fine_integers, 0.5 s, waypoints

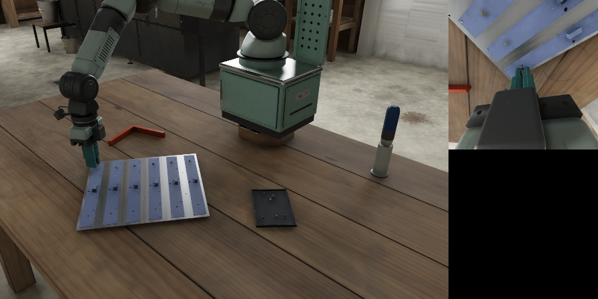R 540 -194 35, 0 1 -100, 85 52 1, 6. Camera 975 748 609, -63 -61 -48, -70 72 0
54026,-19375,3476,15398,27366,107,606

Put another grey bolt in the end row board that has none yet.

53982,-19344,2888,15364,27338,68,6
